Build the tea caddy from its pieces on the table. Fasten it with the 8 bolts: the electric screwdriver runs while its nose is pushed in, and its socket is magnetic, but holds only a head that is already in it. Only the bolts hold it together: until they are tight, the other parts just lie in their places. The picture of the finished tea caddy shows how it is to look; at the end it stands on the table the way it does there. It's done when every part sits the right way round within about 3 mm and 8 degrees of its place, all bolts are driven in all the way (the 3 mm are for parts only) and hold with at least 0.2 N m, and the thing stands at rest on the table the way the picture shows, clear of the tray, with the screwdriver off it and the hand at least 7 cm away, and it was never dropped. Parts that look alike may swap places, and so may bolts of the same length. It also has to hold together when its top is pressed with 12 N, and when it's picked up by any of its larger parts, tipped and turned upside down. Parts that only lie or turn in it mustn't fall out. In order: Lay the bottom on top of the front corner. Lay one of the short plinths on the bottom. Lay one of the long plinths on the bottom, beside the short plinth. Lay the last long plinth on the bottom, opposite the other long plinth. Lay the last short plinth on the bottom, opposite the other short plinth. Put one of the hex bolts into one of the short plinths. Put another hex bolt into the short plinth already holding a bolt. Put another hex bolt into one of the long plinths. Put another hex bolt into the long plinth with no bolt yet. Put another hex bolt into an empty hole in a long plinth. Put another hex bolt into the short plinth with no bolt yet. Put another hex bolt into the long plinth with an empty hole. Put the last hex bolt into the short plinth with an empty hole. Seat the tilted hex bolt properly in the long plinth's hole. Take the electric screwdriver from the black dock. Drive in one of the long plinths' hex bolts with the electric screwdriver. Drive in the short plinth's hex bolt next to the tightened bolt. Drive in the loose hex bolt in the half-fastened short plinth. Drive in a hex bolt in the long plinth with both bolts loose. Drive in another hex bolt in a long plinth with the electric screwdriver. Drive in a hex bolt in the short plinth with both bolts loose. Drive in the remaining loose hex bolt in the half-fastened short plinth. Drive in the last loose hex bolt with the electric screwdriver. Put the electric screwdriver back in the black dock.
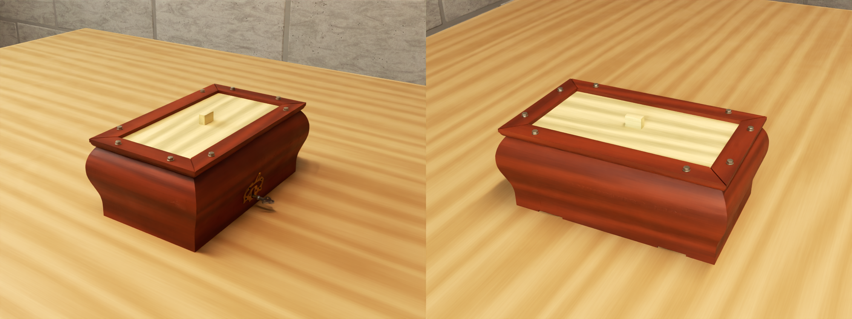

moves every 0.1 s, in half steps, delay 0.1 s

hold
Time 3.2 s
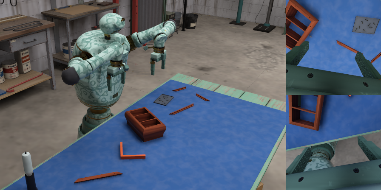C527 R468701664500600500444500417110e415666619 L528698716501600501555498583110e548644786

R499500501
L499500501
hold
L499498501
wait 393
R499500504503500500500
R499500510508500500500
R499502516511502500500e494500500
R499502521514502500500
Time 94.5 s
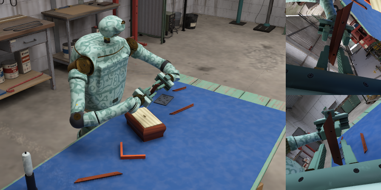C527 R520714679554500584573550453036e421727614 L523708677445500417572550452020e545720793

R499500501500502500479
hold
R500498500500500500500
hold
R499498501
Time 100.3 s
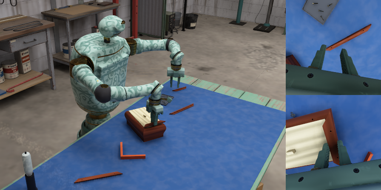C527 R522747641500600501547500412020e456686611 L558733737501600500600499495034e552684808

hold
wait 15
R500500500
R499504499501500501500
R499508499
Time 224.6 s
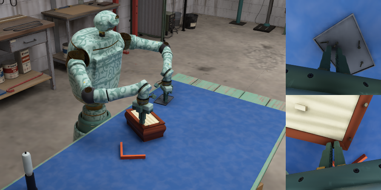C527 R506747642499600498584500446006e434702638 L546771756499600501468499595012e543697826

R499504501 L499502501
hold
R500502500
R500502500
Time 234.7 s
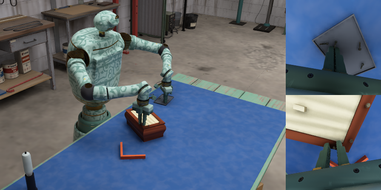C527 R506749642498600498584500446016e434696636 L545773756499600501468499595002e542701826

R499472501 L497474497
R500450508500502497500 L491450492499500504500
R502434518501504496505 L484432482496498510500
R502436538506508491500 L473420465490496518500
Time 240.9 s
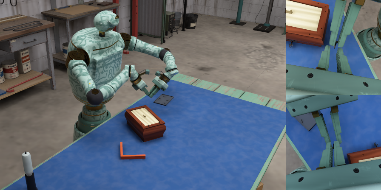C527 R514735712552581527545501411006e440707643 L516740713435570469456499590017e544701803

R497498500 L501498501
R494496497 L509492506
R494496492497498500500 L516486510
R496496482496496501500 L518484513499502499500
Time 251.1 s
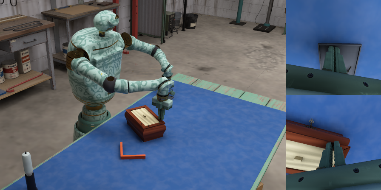C527 R533748657499600499584501446006e461697657 L547773779501600500577499437002e529710849

hold
hold
hold
hold
hold
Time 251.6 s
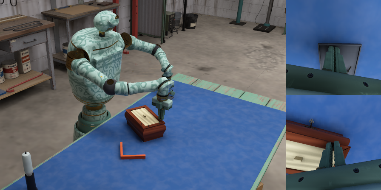C527 R533748657499600499584501445006e461699658 L547773779501600500577499437002e529709849

hold
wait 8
R500502500500500500514 L500504500500500500490
R500502500500500500510
L500502500
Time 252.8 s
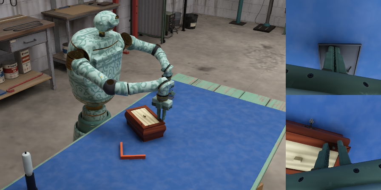C527 R533749657499600499584500445020e461699658 L547773779501600500577499437002e529709849

R500490500 L499492501
R499474501 L499478501
R496452507501500499500 L496454493497500503500
R493434516506500497500 L491434480493500504500
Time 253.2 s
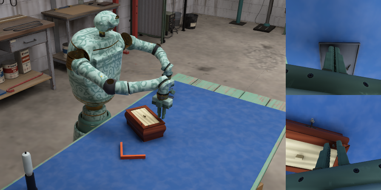C527 R533745657499600499584501445016e461698657 L547769779501600499578499437002e529708849

R486436534511500494505 L481422462490498507500
R478446554517500489500 L470420445485498510500
R469464568521500487500 L464424428480498514500
R464480579525500486497 L461430417476496519500
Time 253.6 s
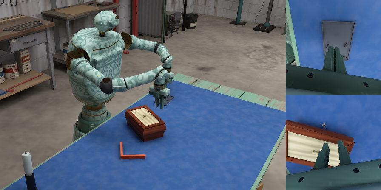C527 R530732666506600508584499445021e457694652 L543753770495599490578497438002e532703847

R462490589528500483500 L457442410473496519500
R461494594531500483500 L453458408472496520500
R460498598531500483500 L448472404472496520500
R460500598531500483500 L448484401472496520500
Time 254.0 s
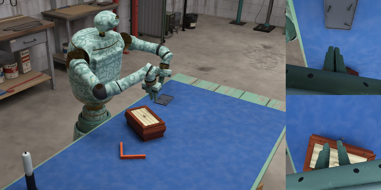C527 R522730685519594528584500445018e448700646 L533742750482594471581497441002e537705838

R462496589530500481500 L451492404472494520500
R467494579527500484500 L453494406470494521500
R474498564523498489500e477546511 L454494407472496520500e484556448
R483502548517498491500 L457496410473496519500
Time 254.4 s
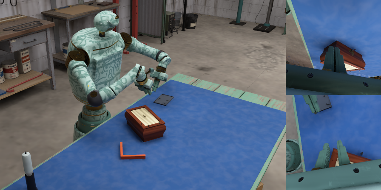C527 R514729703530584545583500445018e440711645 L522740729469582452583498444002e537713826

R495510534 L464498425477496514500
R502518524 L473498445483498511500
R504516516 L484500468490498507500
R503512508 L491502486494498503500
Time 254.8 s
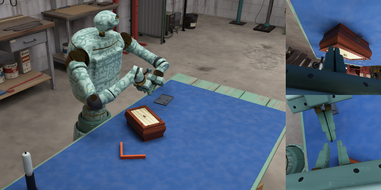C527 R513732710532581550584501445018e439717648 L515739715462571441584500445002e534723816

hold
hold
hold
R499500501
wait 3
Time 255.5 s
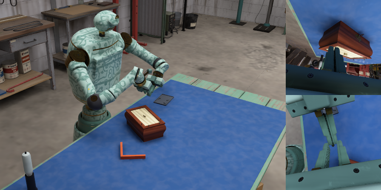C527 R514733711532581550584501445018e439718649 L515739714462570439584499446002e533724815

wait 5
R500502503
R501504507
R500508508
R501508507
R500506506
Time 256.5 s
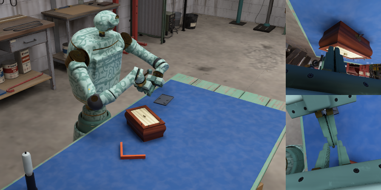C527 R514735712532581550584501445018e440719649 L515739714462570439584499446002e533724815

hold
hold
R499500501501500499482
hold
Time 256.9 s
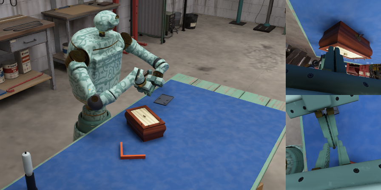C527 R514735712532581550584501445018e440719650 L515739714462570439584499446002e533724815

hold
hold
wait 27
L500498500500500500515
L500498500500500500509
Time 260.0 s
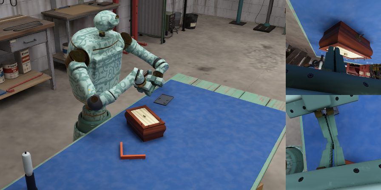C527 R514736712532580550584500445006e439720650 L515739714462570440584499446002e533724815

hold
L499500499
hold
R500498497 L501496504
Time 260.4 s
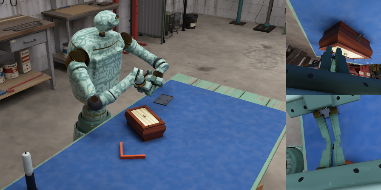C527 R514736712532580550584501446006e439720650 L515739714462570440584499446011e533724815

R497496494 L504492513
R490496487496500501500 L509488520
R483496480493500504500 L514488525503500497500
R473496465486500509500 L517496537507504493500
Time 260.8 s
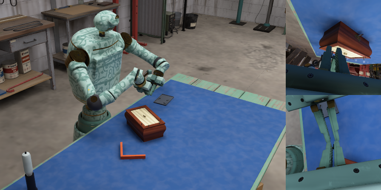C527 R513735711532581549584500445006e439719649 L516738716462570439584499446011e533723817

R461498451477500514500 L519508547514506486503
R449502438472500520500e487452468 L523524565521510479500
R440504427466500523500 L533540583525512472500
R437504421463500526500 L539552592529514470500
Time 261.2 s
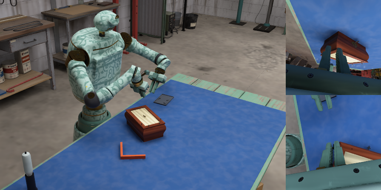C527 R505735701524590536584500445006e436711643 L521740726467579448581496442014e536717824

R437506421463500526500 L536558592531516471500
R443514427466500523500 L537562593534516471500e493488535
R453522440473500519500 L535564590532516473500
R466528455480500514500 L533566589534516474500
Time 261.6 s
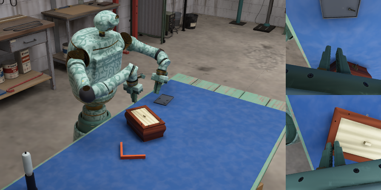C527 R492737685508599512584500445006e431699636 L529752746482594470573493432014e535713833

R477532472486500509500 L532560585532516476500
R487528485492500506500 L529552573528514480500
R496516496 L522542555521510484500
L513532535514506491500
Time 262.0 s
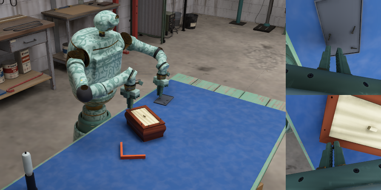C527 R487743677500600501583500445006e428699635 L536765764496600493564497423014e533712839

R499502501 L503520517507502496500
L500510506
L499502501
hold
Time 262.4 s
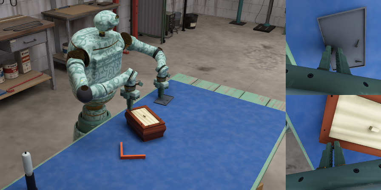C527 R487744677500600501583501445006e428699635 L538770768501600500562499421014e532712840

hold
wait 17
R500500500500500500506
R499502499 L497504500
R499504499 L497510500
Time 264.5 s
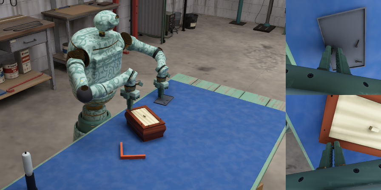C527 R487745677500600501584501445006e428699635 L538770768501600500562499421014e532712840

R499506499 L497514500
R500506500 L497512500
R500504500 L499508501
R500504500 L500508500
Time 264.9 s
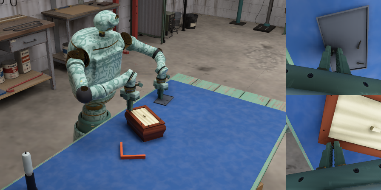C527 R487746677500600501584501445006e428700635 L537772768501600500562499421013e531714840

L500506500
R500504500 L499504501
hold
R499502501
